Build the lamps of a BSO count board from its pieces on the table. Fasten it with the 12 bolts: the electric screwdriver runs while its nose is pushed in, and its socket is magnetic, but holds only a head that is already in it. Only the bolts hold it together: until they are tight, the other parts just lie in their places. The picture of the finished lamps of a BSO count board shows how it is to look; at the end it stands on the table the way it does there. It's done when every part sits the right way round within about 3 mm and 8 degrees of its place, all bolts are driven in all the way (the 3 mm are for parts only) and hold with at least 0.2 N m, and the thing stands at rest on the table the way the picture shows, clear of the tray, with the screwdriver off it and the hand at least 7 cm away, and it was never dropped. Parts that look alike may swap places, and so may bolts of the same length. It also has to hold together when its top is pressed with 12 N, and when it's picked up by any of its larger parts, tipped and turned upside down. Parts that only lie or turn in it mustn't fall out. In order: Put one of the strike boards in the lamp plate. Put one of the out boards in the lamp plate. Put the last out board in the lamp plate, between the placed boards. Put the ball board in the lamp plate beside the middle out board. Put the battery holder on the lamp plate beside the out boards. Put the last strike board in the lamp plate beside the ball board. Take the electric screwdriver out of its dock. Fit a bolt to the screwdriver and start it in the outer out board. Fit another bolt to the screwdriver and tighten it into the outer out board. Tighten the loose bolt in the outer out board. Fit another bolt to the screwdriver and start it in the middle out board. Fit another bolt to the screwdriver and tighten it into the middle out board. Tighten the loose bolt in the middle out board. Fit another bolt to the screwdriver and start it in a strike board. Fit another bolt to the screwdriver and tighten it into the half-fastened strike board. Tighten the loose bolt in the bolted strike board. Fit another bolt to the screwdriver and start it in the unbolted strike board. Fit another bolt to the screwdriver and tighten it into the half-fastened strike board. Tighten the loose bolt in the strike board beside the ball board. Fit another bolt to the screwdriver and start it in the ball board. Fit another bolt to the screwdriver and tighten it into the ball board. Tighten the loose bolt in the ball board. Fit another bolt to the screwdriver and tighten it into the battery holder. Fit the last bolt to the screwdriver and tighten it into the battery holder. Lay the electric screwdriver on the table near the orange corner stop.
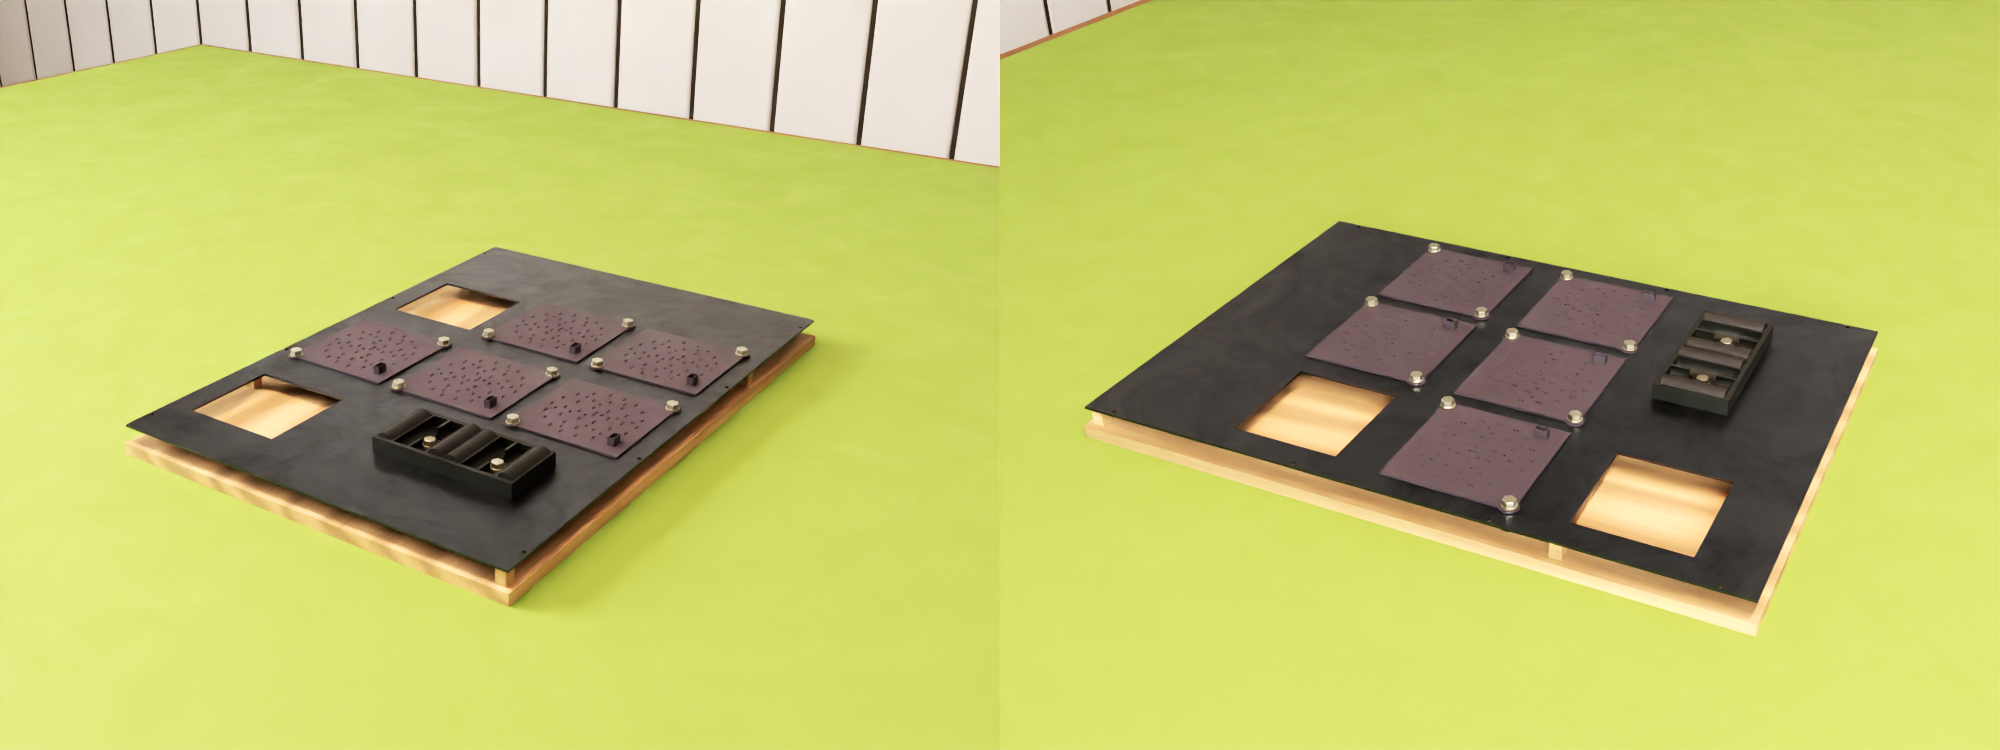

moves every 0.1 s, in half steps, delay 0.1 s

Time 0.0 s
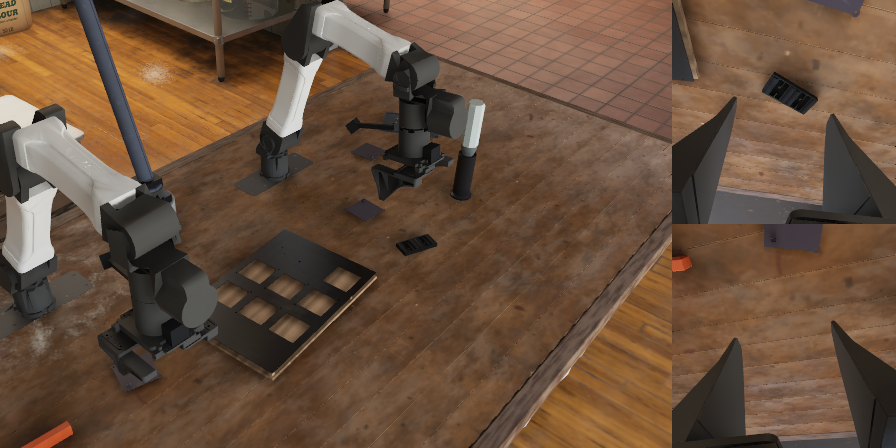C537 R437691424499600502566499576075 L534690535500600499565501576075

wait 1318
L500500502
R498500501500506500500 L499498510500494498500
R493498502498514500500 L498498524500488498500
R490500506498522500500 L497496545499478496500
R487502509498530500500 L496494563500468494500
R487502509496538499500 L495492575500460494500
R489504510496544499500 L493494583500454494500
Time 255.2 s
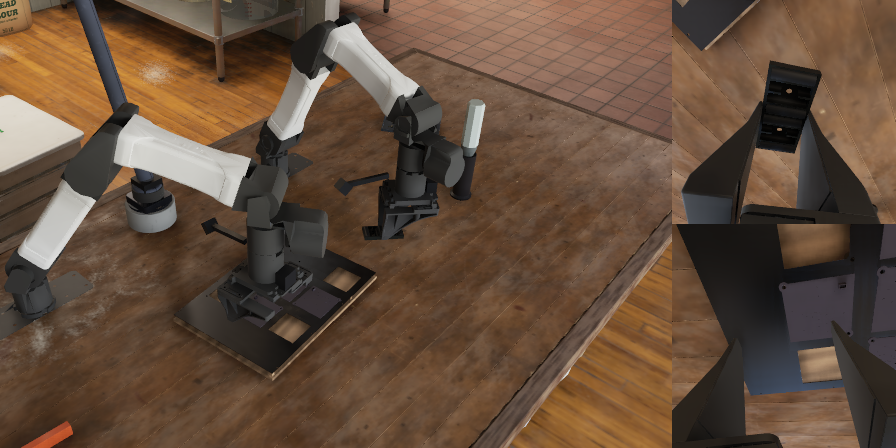C537 R464705462496600504554499584075 L525705521494599508495491599035

R418484401503490497500 L396480478500546500500
R416486400503490497500 L394484479500548500500
R415486404503490495500 L398488480500546500500
R412486409501490494500 L400494481500546500500
R407486412501490494500 L402500481500546500500
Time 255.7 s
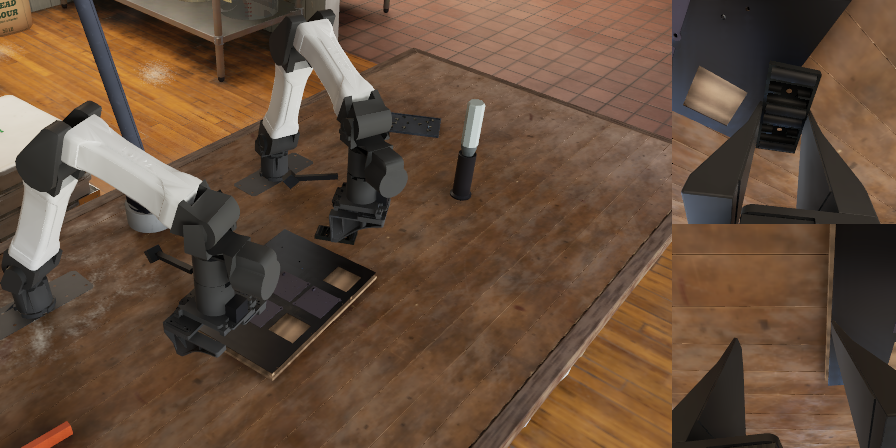C537 R444702439497600506548496588075 L501703516496599510531492595035

R405488420501492494500 L411516484502544500500
R401490425501492494500 L425528485504542501500
R397492426501492494500 L447536491504534501500
R397492426500490494500 L467540494504528501500
R395492426500490494500 L482540499504520501500
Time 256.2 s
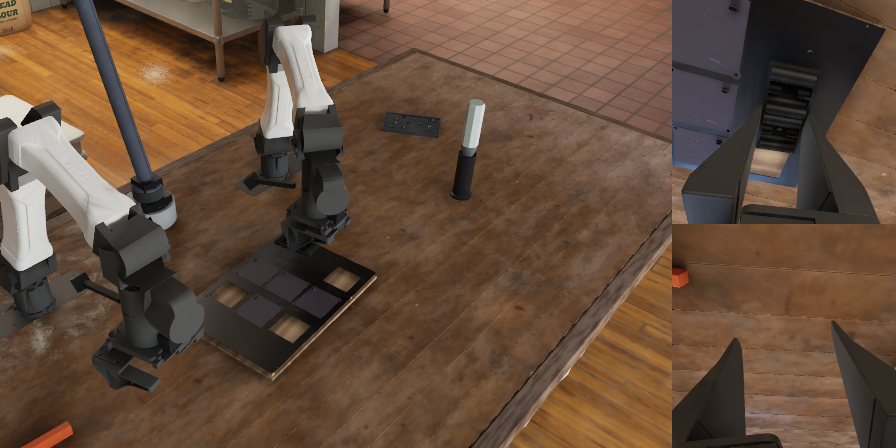C537 R425701424499600506543495590075 L489707513498599511553492584035

R396492430499492496500 L493534502504514501500
R393494435499492496500 L499524504
R391498443499492496500
R385500448499490496500
R382504451499490496500
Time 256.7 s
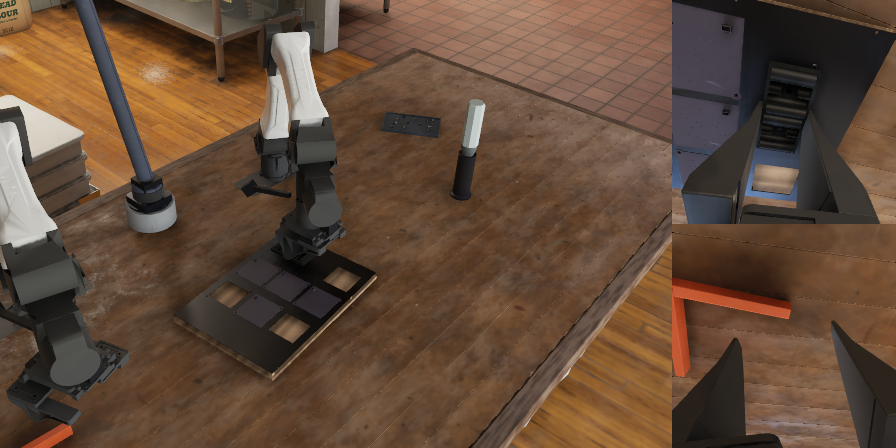C537 R402701410501600506538494592075 L488711513498599511557492581035

R378510454499490496500
R377514456501492496500
R378508454497492495500
R378504452497492495500
R375506458497490495500
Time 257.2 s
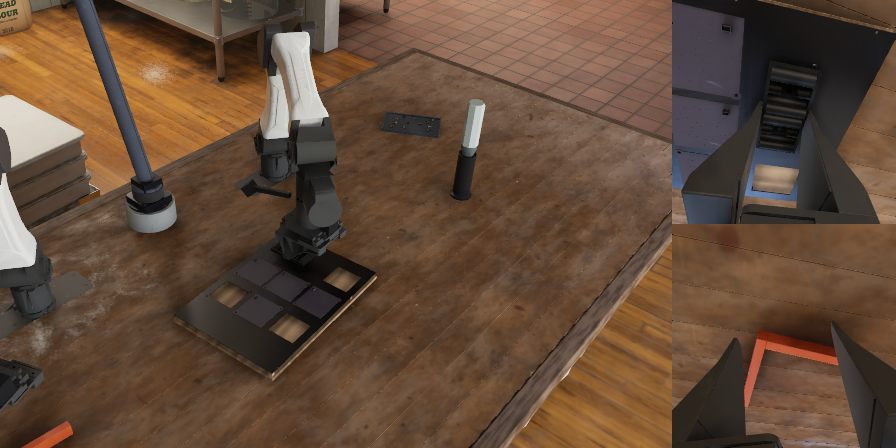C537 R376702401503600505532494595075 L488711513498599511557492581035

R373510463497490495500
R369512473495490497500
R369514479495490497500
R369516481495490497500
R373520482497492497500
